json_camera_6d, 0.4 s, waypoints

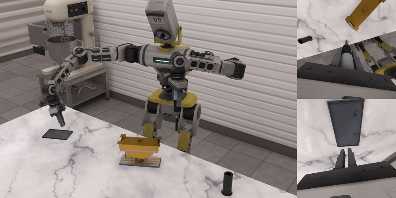R -480 138 2036, 26 90 36, 5 -39 92, 10. L 133 16 1700, 1 92 40, -36 -37 86, 31. Base. Camera 1031, -2 -91 -41
{"right": {"position": [-0.480, 0.138, 2.036], "rotation": [-0.965, 0.215, 0.148, 0.055, -0.387, 0.920], "gripper": 0.010}, "left": {"position": [0.133, 0.016, 1.700], "rotation": [-0.934, 0.148, -0.325, -0.357, -0.373, 0.857], "gripper": 0.031}, "base": [0.000, 0.000, 0.000]}

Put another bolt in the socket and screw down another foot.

{"right": {"position": [-0.532, 0.134, 2.069], "rotation": [-0.869, -0.137, 0.475, 0.488, -0.386, 0.783], "gripper": 0.010}, "left": {"position": [0.133, 0.016, 1.700], "rotation": [-0.934, 0.147, -0.326, -0.357, -0.372, 0.857], "gripper": 0.021}, "base": [0.000, 0.000, 0.000]}
